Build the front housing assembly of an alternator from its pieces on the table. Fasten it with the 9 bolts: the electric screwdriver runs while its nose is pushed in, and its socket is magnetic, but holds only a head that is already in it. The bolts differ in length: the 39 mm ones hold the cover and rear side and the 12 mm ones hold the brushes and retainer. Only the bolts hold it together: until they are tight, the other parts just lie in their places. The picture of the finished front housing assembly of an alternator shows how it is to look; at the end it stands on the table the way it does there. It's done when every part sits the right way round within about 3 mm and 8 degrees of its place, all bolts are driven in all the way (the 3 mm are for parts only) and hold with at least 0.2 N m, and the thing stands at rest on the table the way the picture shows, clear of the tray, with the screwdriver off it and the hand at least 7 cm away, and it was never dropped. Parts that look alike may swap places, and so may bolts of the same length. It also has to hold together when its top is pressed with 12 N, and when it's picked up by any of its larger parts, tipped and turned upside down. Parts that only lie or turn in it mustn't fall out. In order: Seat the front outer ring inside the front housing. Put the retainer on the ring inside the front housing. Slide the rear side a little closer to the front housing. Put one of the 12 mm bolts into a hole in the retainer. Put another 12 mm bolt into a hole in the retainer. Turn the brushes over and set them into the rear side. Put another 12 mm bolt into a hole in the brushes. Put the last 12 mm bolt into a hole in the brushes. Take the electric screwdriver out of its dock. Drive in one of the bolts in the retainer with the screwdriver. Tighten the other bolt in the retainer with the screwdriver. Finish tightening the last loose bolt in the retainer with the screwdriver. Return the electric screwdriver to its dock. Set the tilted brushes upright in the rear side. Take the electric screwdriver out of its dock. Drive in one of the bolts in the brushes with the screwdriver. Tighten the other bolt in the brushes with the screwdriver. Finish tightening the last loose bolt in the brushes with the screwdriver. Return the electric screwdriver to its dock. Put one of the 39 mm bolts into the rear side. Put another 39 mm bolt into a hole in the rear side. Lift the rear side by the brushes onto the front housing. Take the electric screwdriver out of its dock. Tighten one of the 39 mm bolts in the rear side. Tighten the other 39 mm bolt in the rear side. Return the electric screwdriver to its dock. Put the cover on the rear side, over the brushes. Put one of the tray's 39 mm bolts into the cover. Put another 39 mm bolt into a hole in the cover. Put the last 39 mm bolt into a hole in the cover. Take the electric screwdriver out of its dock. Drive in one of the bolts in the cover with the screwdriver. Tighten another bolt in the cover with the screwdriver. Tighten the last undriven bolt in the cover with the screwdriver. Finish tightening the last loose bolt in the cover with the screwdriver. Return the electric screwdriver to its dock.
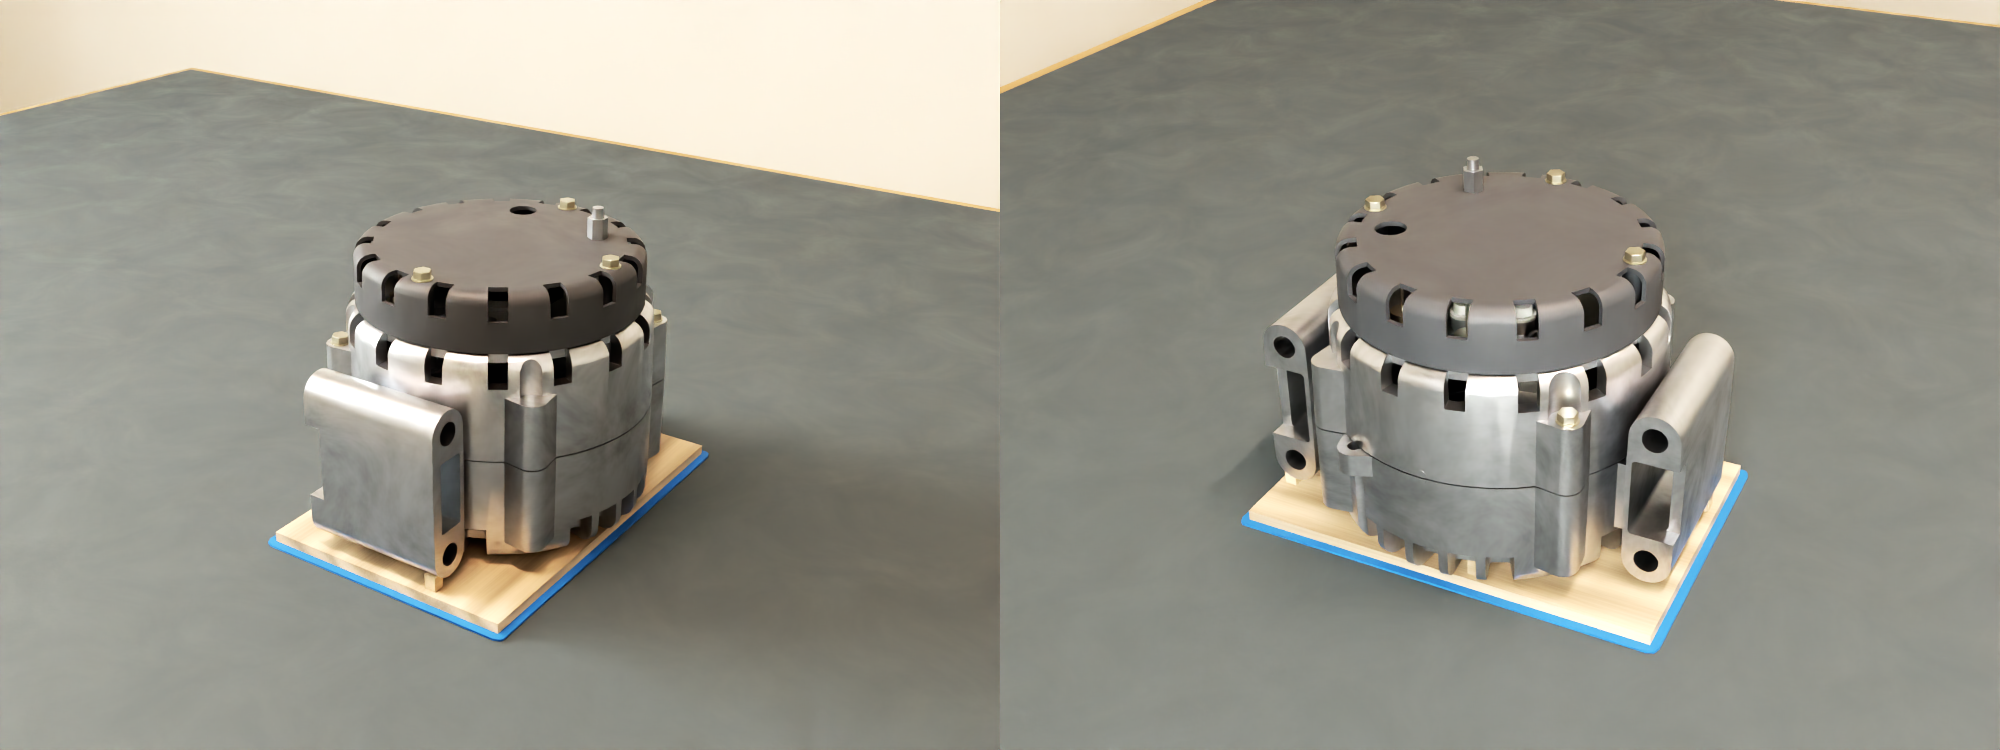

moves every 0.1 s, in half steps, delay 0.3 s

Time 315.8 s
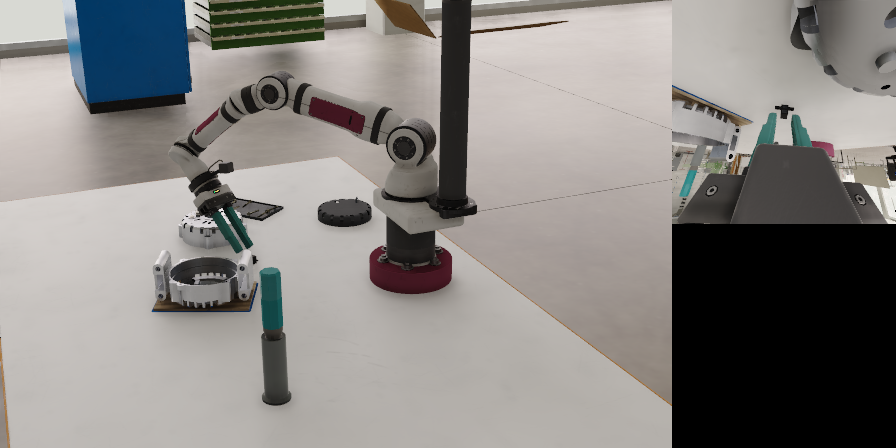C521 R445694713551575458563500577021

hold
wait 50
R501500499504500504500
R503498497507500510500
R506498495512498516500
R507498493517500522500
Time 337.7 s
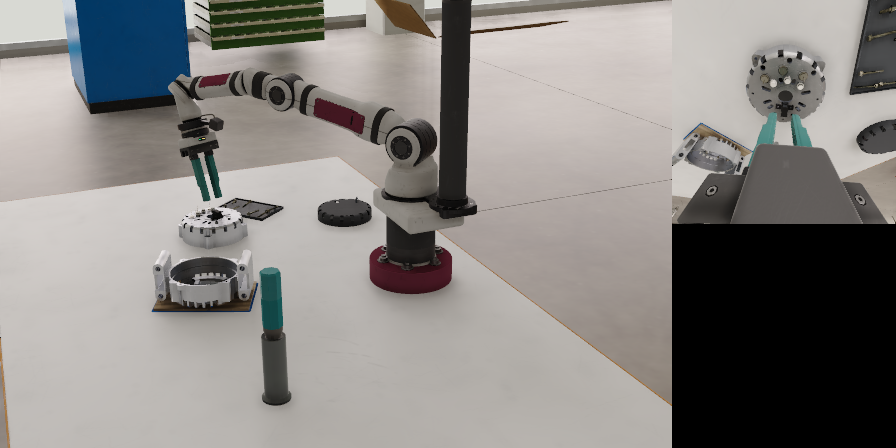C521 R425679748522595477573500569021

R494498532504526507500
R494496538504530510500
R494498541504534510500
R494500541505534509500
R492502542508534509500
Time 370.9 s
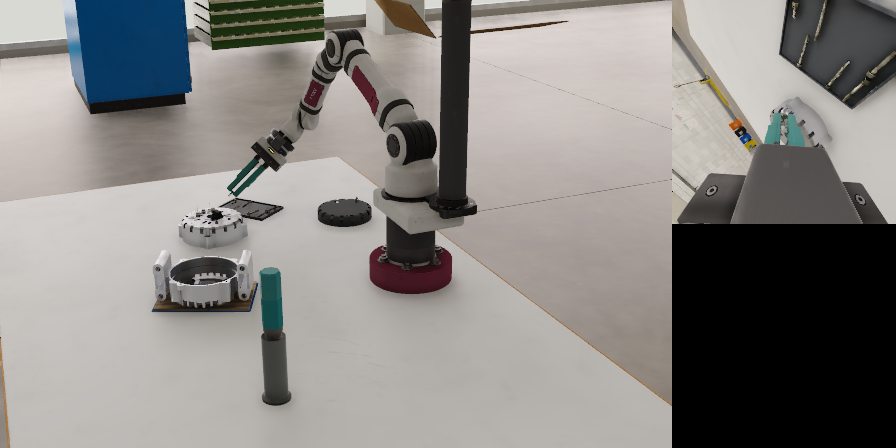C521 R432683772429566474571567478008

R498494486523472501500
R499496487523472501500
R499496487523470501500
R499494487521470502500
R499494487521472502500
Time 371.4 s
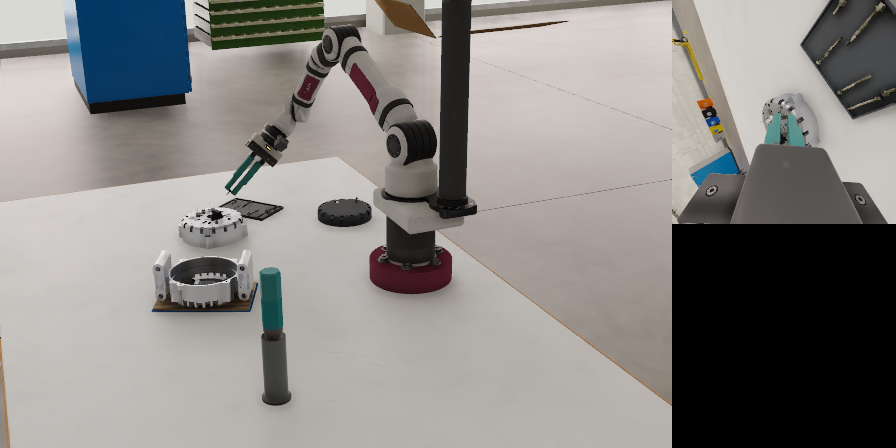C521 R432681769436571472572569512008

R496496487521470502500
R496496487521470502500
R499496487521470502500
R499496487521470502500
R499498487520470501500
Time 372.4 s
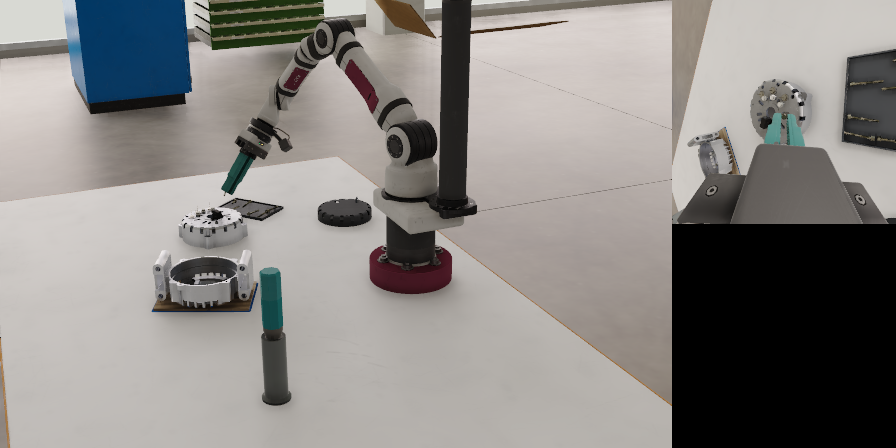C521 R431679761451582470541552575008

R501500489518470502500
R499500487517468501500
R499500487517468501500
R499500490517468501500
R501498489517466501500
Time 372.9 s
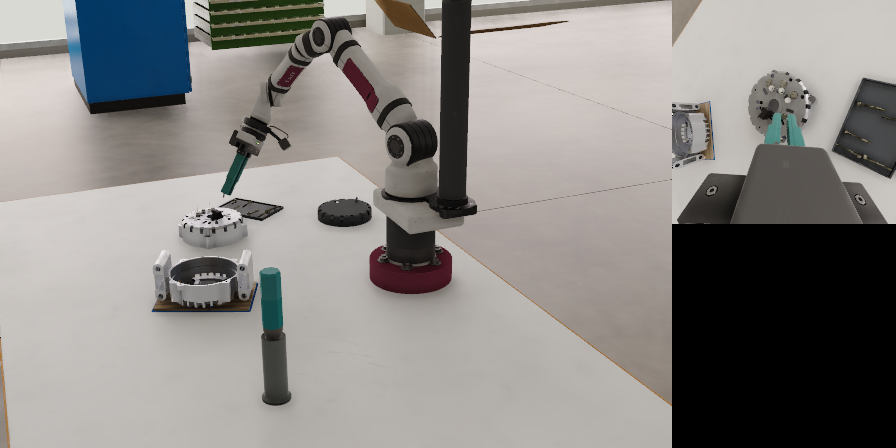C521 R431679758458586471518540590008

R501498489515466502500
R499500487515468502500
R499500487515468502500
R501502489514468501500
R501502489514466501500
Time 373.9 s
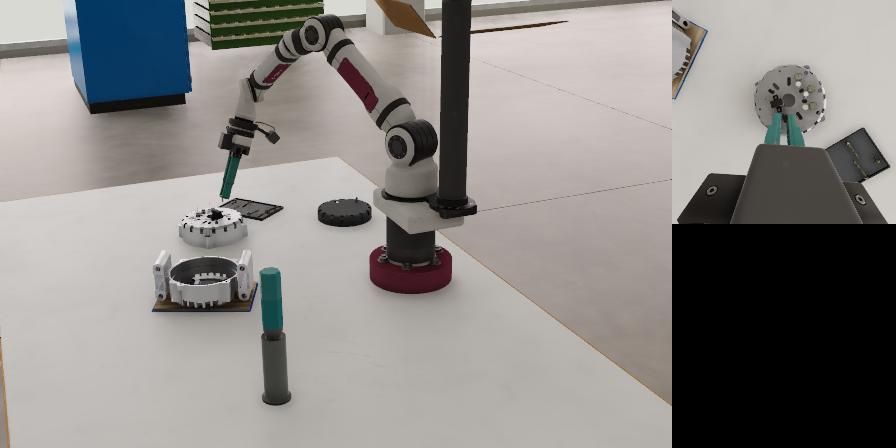C521 R431680752473593475458512590008

R502508490510474499500
R500518494506482500500
R500526497503492500500
R500518500
R500506500
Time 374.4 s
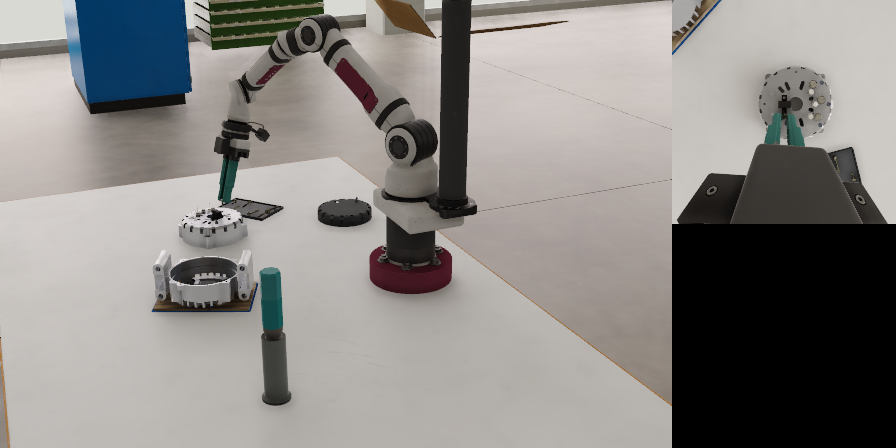C521 R431682750479595478436503576008

hold
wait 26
R499502499
R499504499
R497506497
R497508497
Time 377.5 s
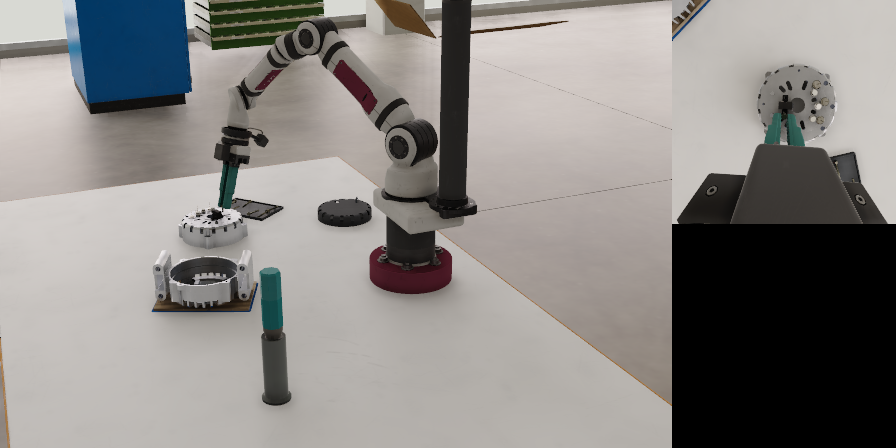C521 R431684749480596479435503576008

R497506497
R499504499
R500504500
R501504501
hold
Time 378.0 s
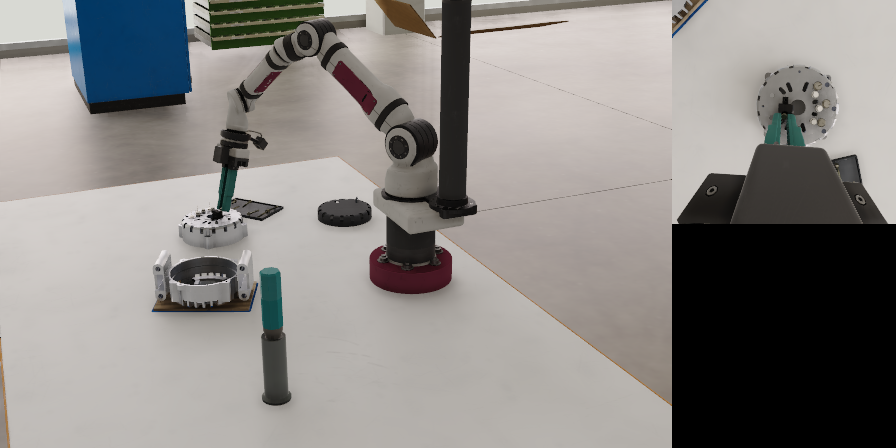C521 R430686749480596479435503576008

R500504500
hold
R500504500
R500504500
R499506501
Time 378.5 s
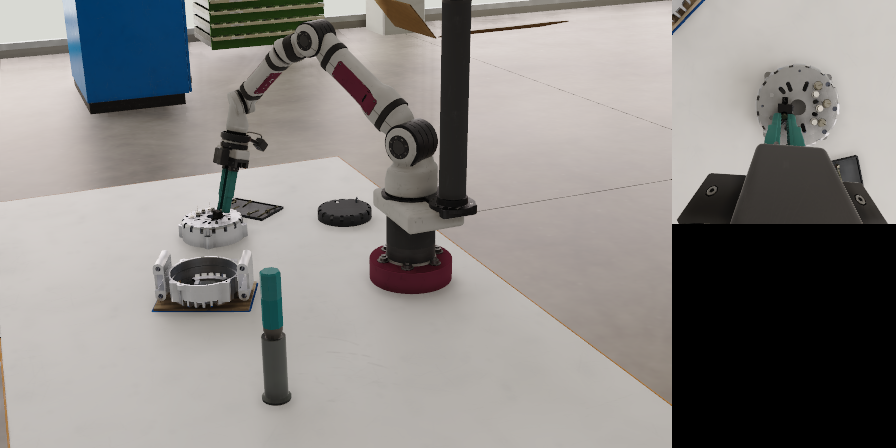C521 R430687749480596479435503576008

R499506501
hold
hold
hold
hold
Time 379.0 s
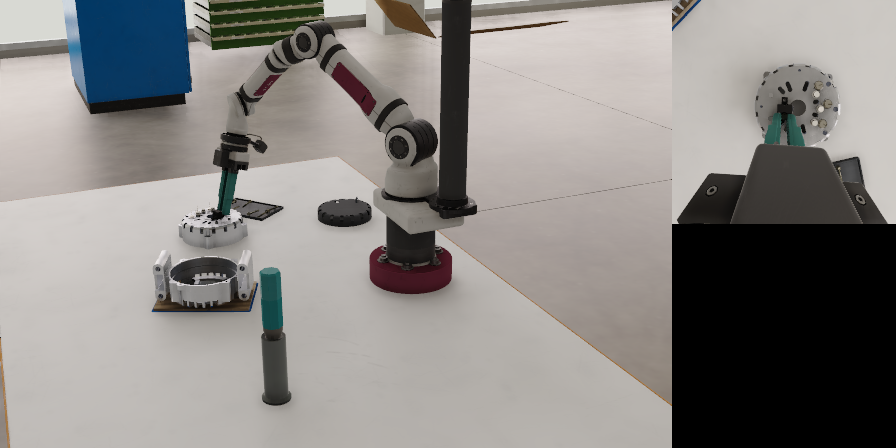C521 R430688749479596479435503576008

hold
R500504500500500500515
R500504500500500500505
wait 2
R500498500
R500488500
R499476501
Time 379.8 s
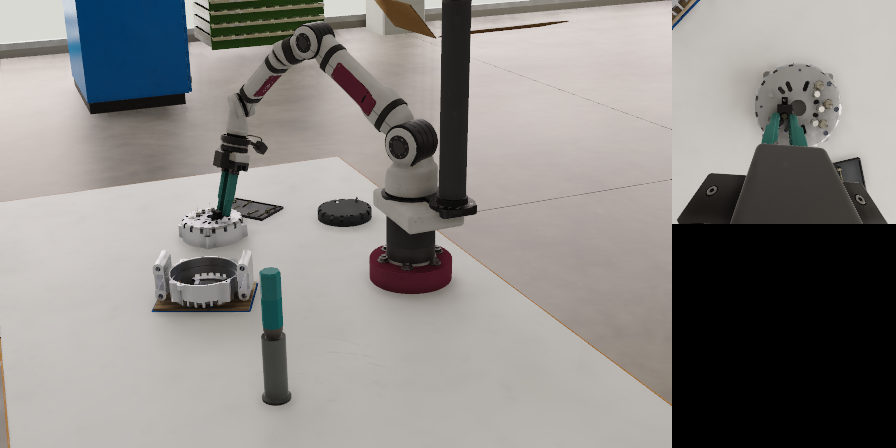C521 R430689749479595479435503576013

R500470500
R500470497
R499482499
R500494500
hold
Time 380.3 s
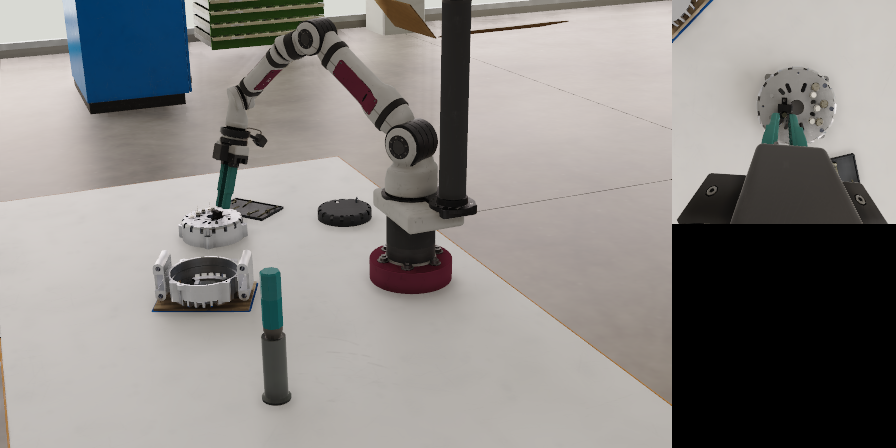C521 R430683749479596479435503576013

R500500500
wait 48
R500500500500498500513
R496496517504496499500
R492492539509494498500
R491494568514492498500
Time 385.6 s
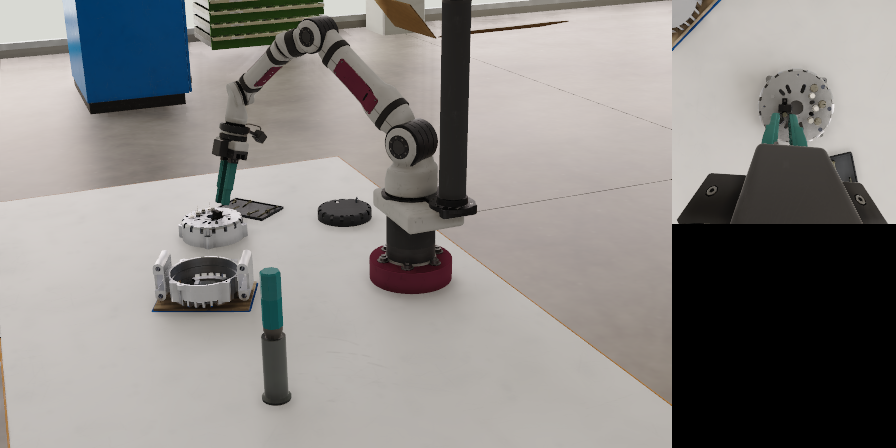C521 R430682749480596479435503576013

R490498590518488499500
R491504603521486500500
R495512610523486498500
R499522609523486498500
R503532608524488500500
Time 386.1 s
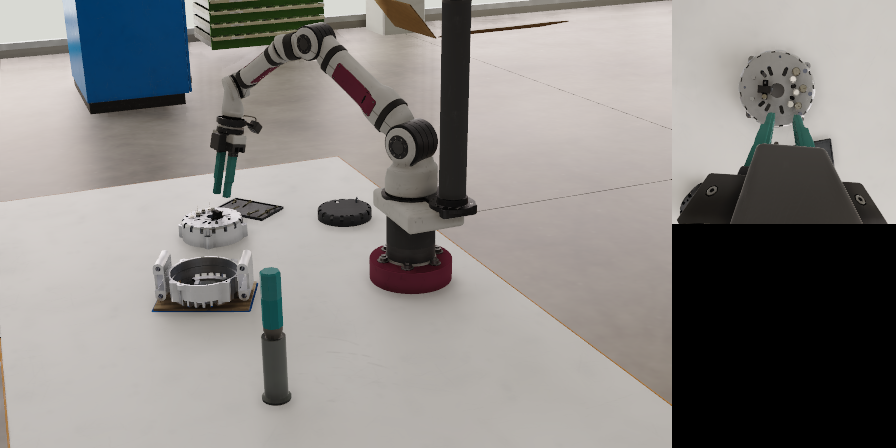C521 R428681765483598488429496570026

R505538601523488501500
R508540592520488501500
R508534574515492502500
R503526551513496502500
R501516528
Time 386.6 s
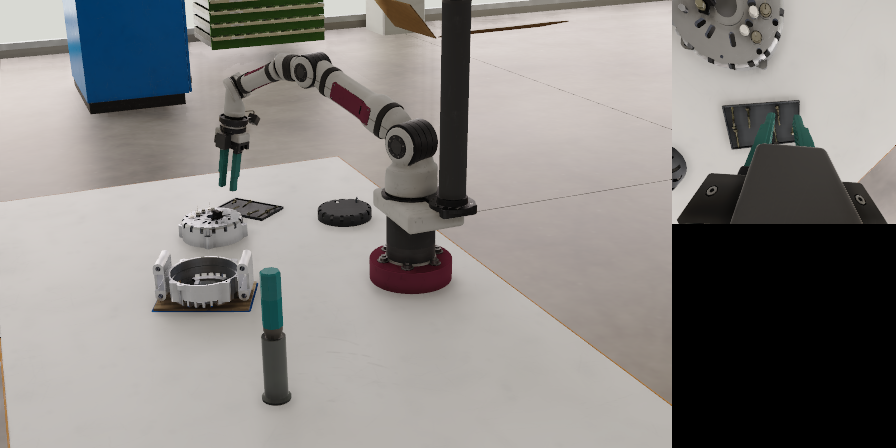C521 R429688793485599504421485559026

R499506511503498500500
hold
hold
hold
hold
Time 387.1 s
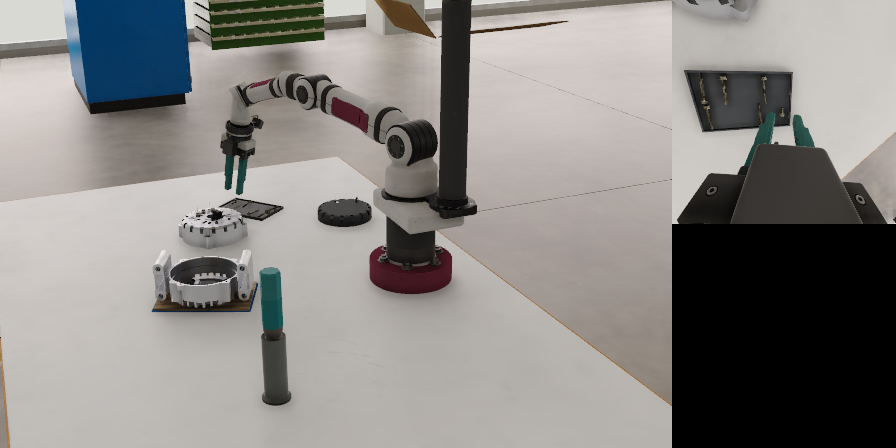C521 R430693803484598510419481555026

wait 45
R501502501503500500487
R501504504506502497500
R501506507509504495500
R502510509512506492500
R504510507512506492500
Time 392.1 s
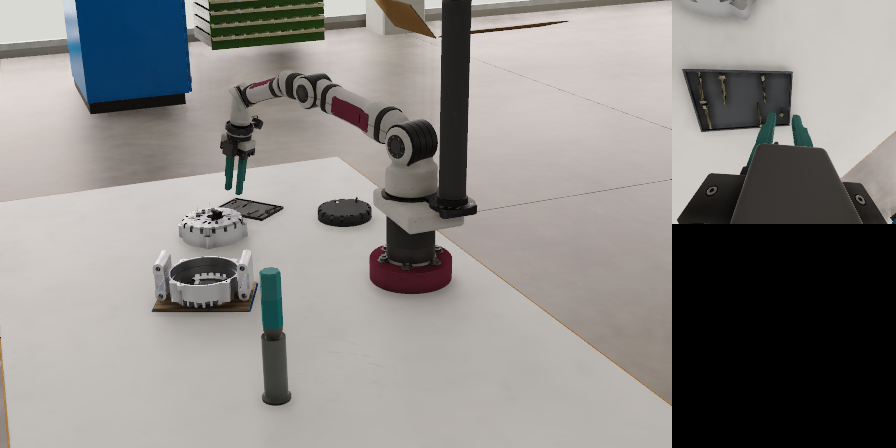C521 R431693803485598512419481555013

R504510507512506492500
R504510507513504494500
R503512506509502495500
R500514503504502496500
R499518501
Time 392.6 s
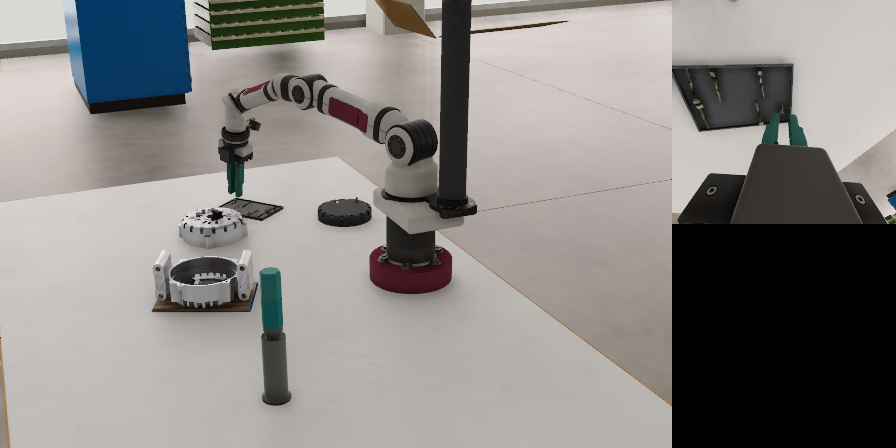C521 R432696805492597523420480557013

R499518499
R499510499
hold
R500502500501500501487
hold
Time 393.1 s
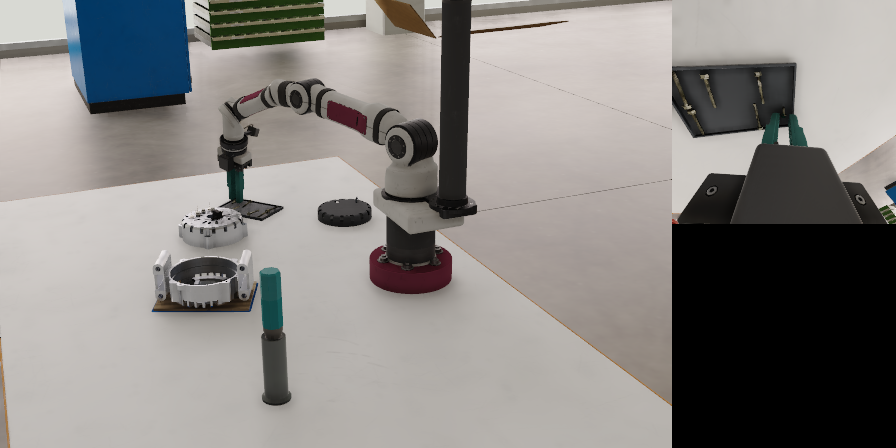C521 R432700805494597525420481557013

hold
hold
hold
R500492500
R500478500
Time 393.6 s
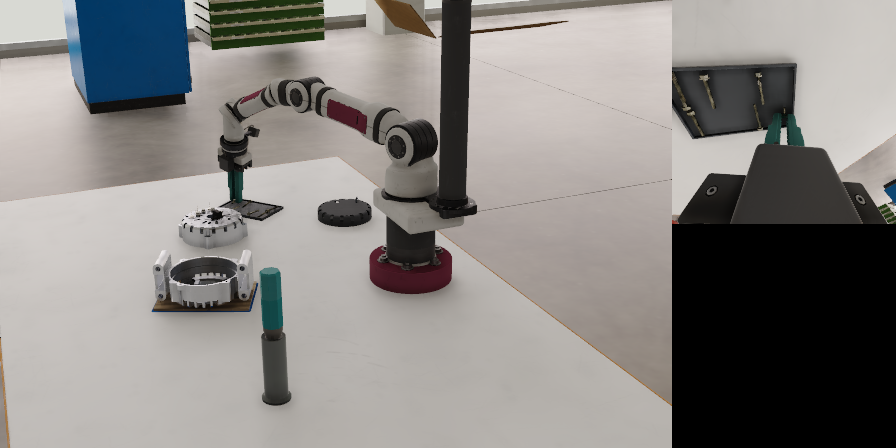C521 R432700805494596526420480557008

R501472501
R501474501
R500482500
hold
hold
hold
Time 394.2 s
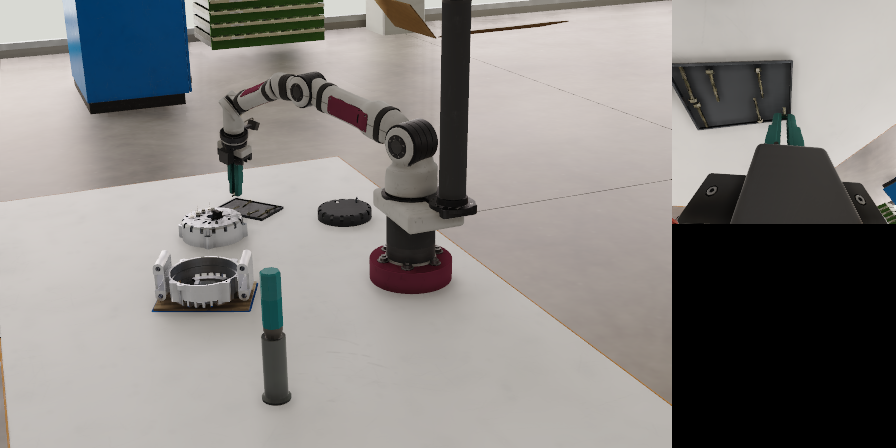C521 R432695806494596526420480557007

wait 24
R502498493
R499494482499500499500
R499486463
R503480443497502497500
R506476427
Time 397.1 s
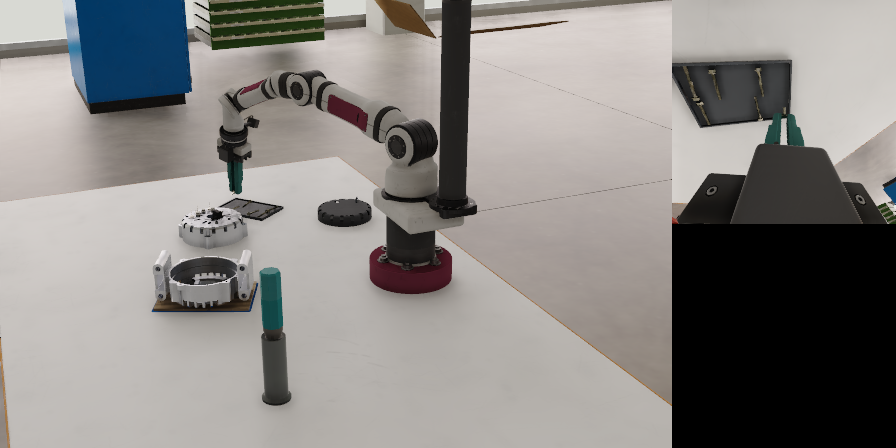C521 R432694805494596526420480557007

R508476414496502496500
R512476406
R512478403495500494500
R515480403495502494500
R516480404495502494500
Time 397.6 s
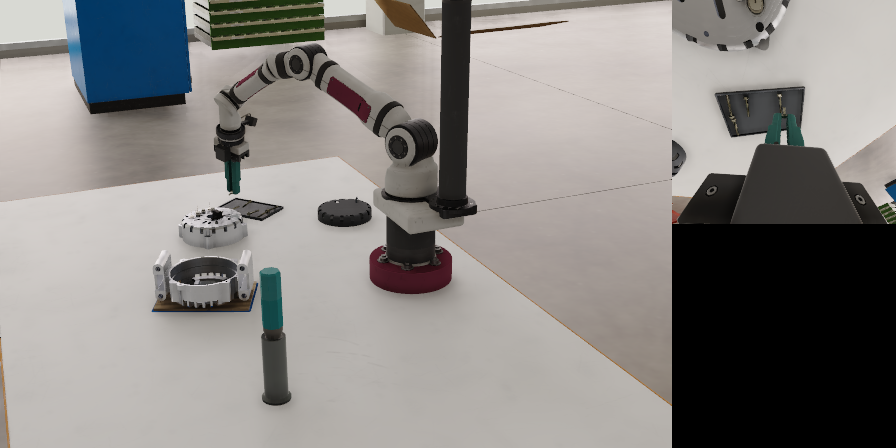C521 R433687784496597525421482558007

R520484403493502495500
R522488402492502494500
R522494402493502493500
R520502400493502493500
R517510400493502493500
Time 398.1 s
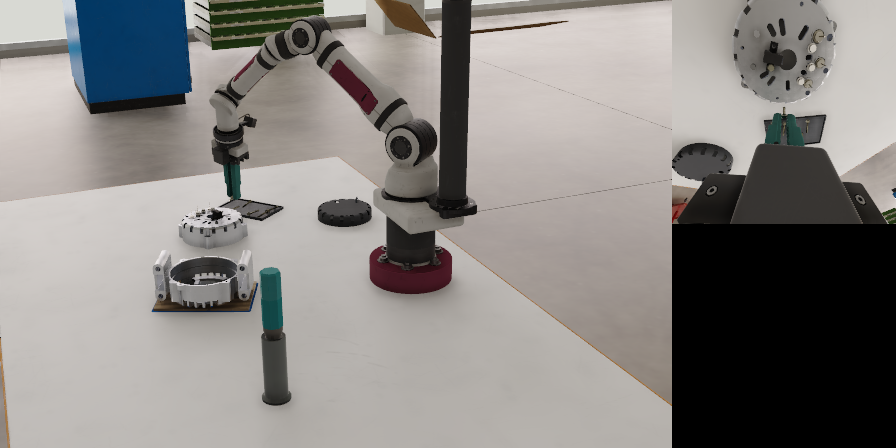C521 R437683757500598521421487560007

R515520400493502493500
R513528404492504494500
R513536407492504494500
R511542414495502494500
R508544428495502494500
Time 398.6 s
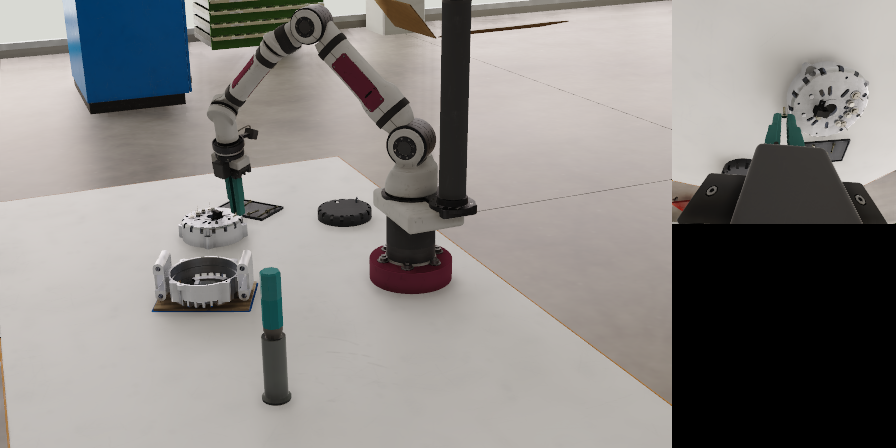C521 R441685733505598518421493562007

R504540448494502497500
R500534467496502498500
R499524484
hold
hold
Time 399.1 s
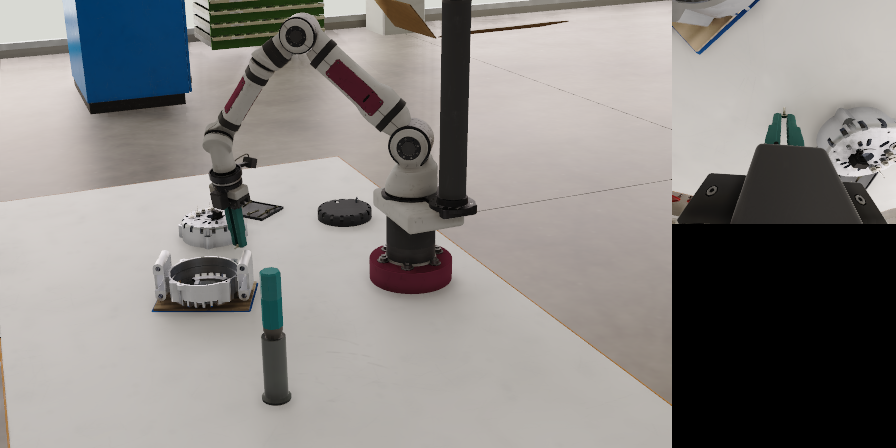C521 R443696714510599514423499564008

hold
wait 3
R500506500
R500510500
R500510500497498500500
R500510500
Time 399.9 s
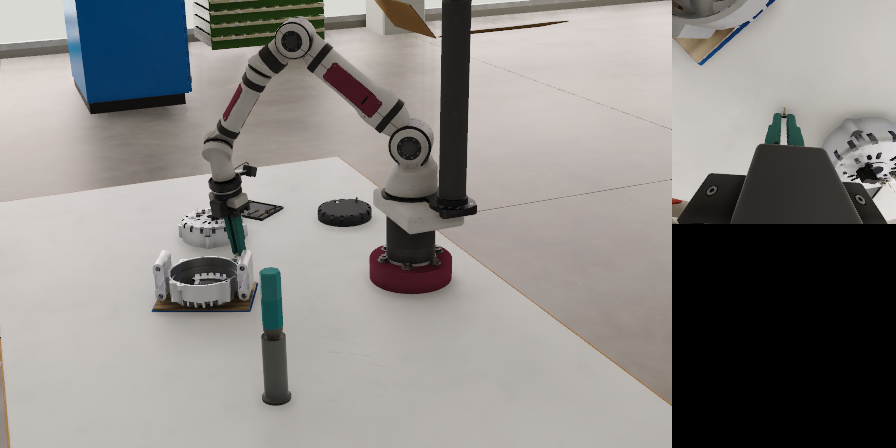C521 R443699713510599513423500564007

R499510501500500500500
R500510503
R500510500
R500500500
hold
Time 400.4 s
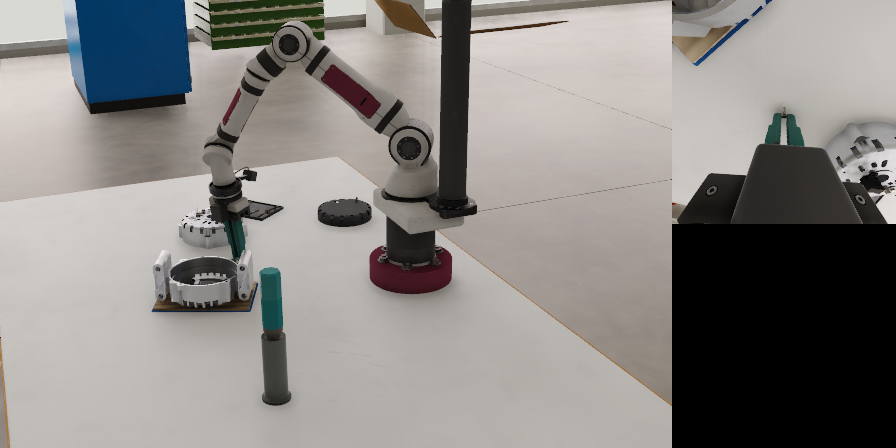C521 R443701713511599512423500563007

hold
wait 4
R501500501500500500515
R501500501500500500507
hold
hold
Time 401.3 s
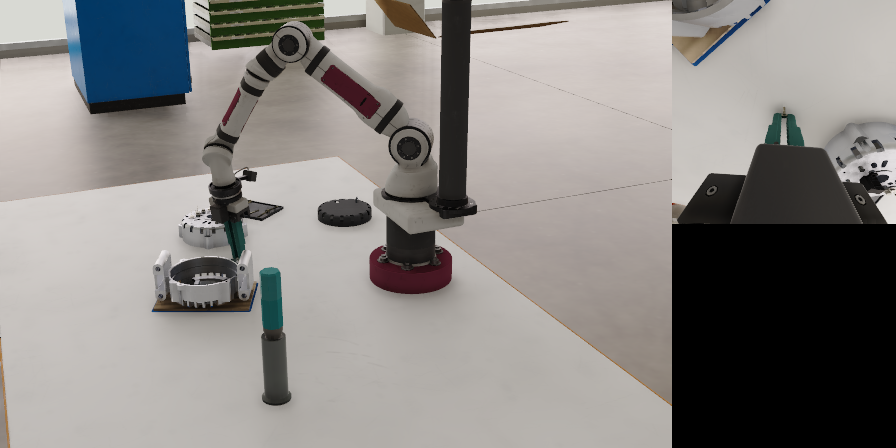C521 R443701713510599512423500563007

hold
hold
R500498500500500500512
R499484501
R500466503
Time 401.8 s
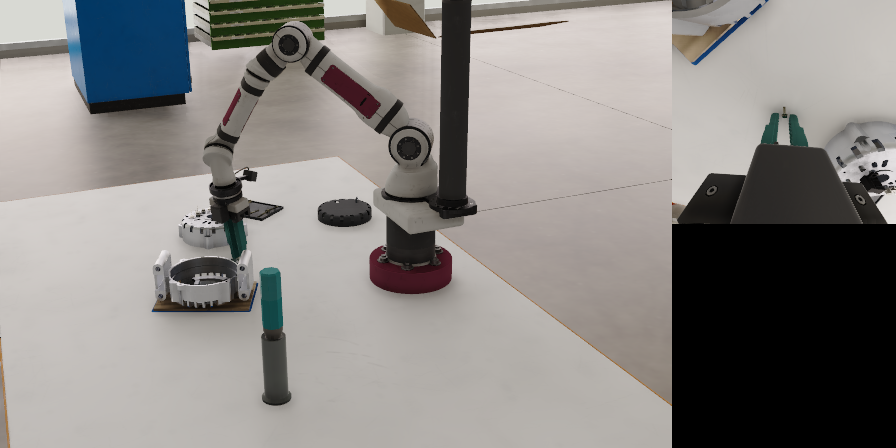C521 R443701714510599512423500563014

R499460501
R497466500
R499478499
R500492500
hold
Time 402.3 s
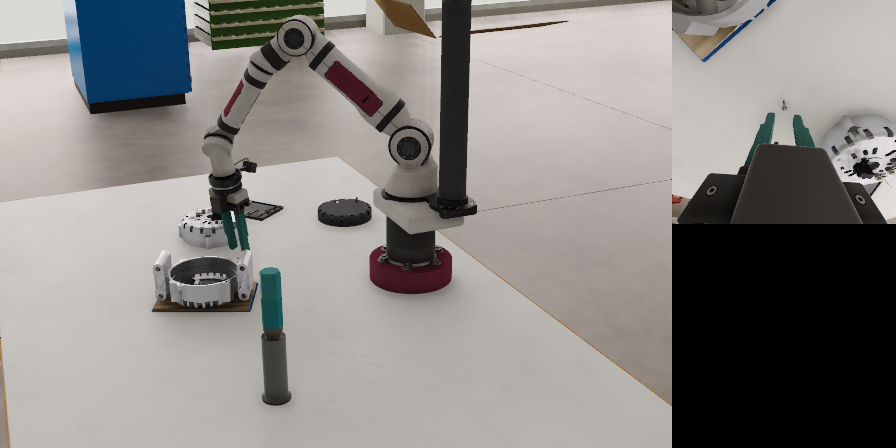C521 R443694714510599512423500563026

hold
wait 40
R500500500501504499500
R501498501503512497500
R501498501504520496500
R504498502506528495500
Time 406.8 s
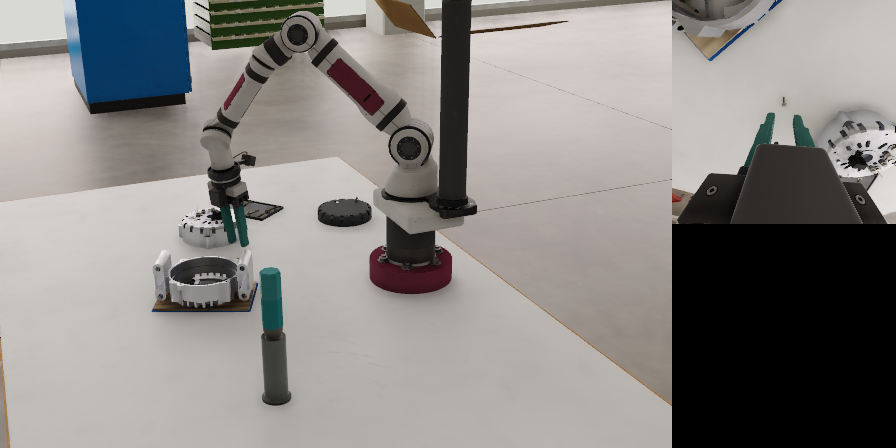C521 R443692714510599513423500564026

R506498500505532493500
R506498500506534492500
R504498502506534492500
R504498502506534492500
R504498502505534490500
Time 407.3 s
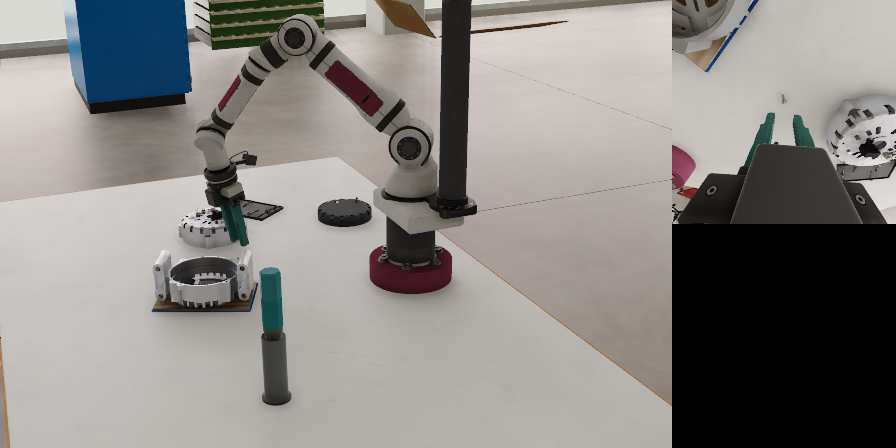C521 R444692714519597513440501580026

R506496500505534490500
R506498500503534492500
R504498499502534490500
R504496499502534490500
R504496499502534490500
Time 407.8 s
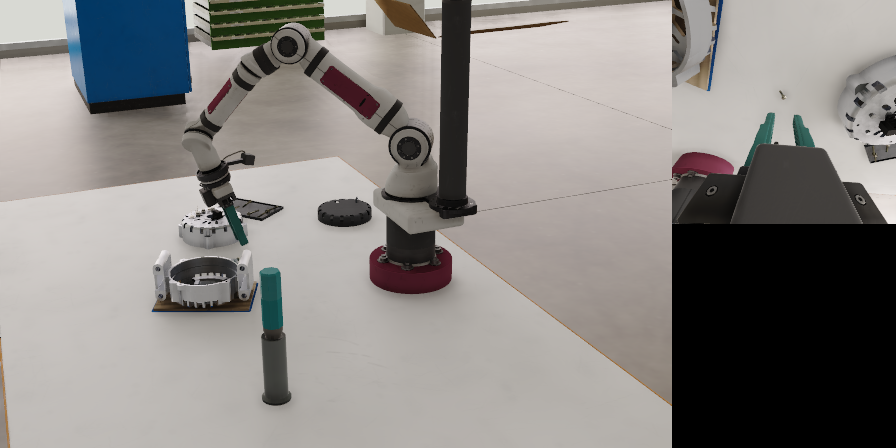C521 R445691714531595510469500595026

R503498497501534489500
R503498497501534489500
R503498500499534490500
R501498499499534490500
R503498497498534491500
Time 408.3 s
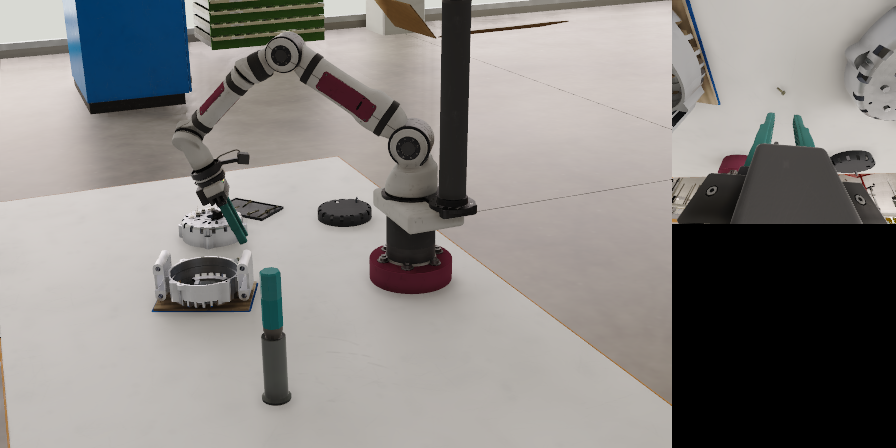C521 R446690714542591499501501600026

R503496497498534491500
R502496496496534490500
R502498496496534490500
R500498497495534491500
R500498497495534491500
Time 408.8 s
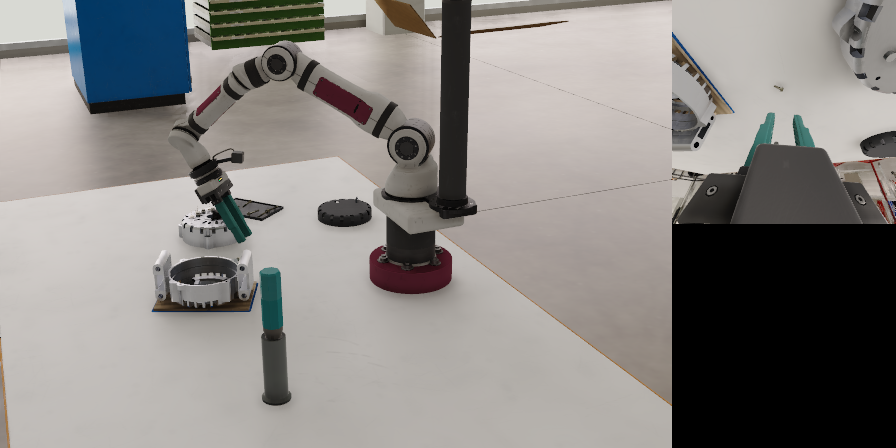C521 R446689713547586481536501593026

R502498496495536491500
R500498497495534491500
R499498496493534493500
R499496496492534494500
R497496497492534494500
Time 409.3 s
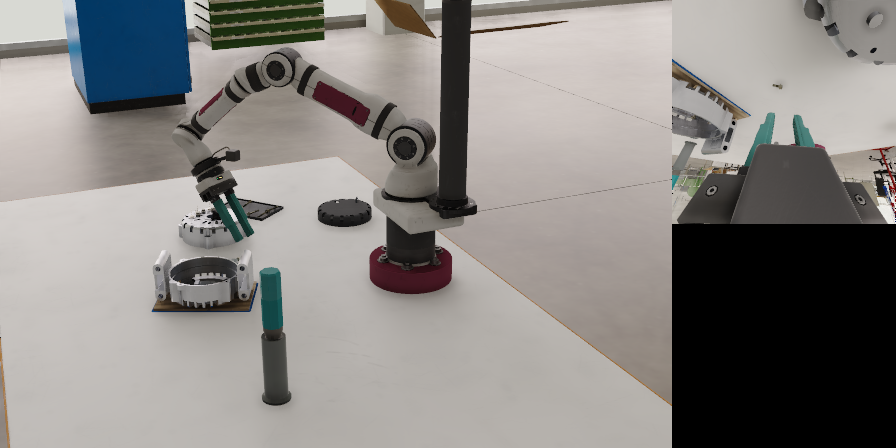C521 R446688712545581462565500576026

R497496497492534494500
R497496497492534494500
R497496497492536494500
R497496497490536495500
R496496498489534497500
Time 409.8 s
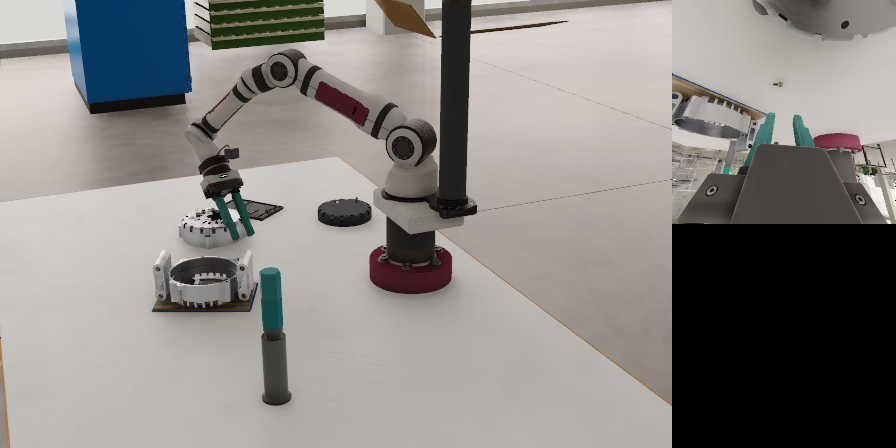C521 R446687711535575444584501554026

R496498498490534498500
R494498497490534498500
R494498497490534498500
R496500498490534498500
R496502501490534498500
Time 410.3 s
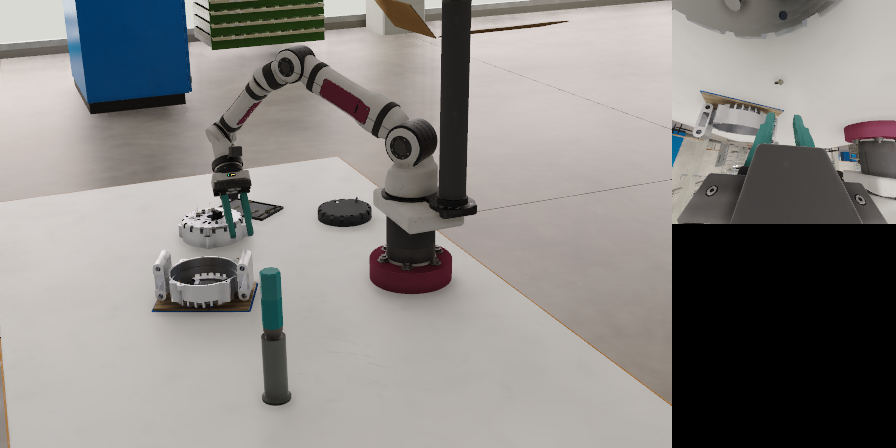C521 R444686710517568429597501524026

R494504500489534499500
R494506500490534501500
R494508503490536501500
R493510504490534501500
R493514504490534504500
